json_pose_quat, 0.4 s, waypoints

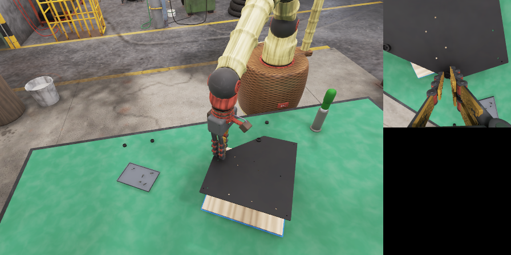R 602 -454 156, 0 0 -100, 68 -73 0, 15. Base. Camera 1099 -596 776, -71 7 -70, 15 99 -6
{"arm": {"position": [0.602, -0.454, 0.156], "rotation": [0.001, -0.931, -0.365, 0.000], "gripper": 0.015}, "base": [0.000, 0.000, 0.000]}

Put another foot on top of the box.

{"arm": {"position": [0.603, -0.454, 0.154], "rotation": [0.002, -0.931, -0.365, 0.001], "gripper": 0.011}}
